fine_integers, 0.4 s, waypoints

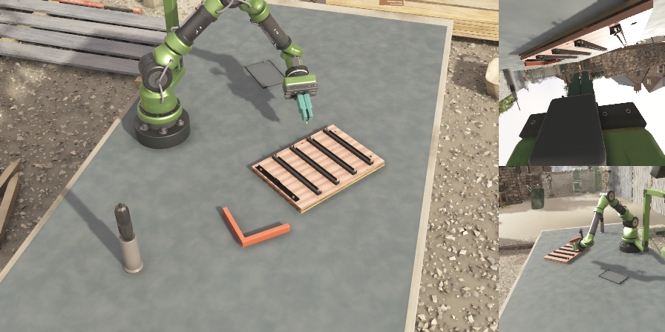R 429 78 93, 42 -81 -42, 89 46 0, 5. Camera 716 -1380 1203, -23 71 -66, 96 29 -2
42939,7777,9263,10725,17705,-6914,525

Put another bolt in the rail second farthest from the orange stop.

44413,5900,6167,8505,17705,-5955,478
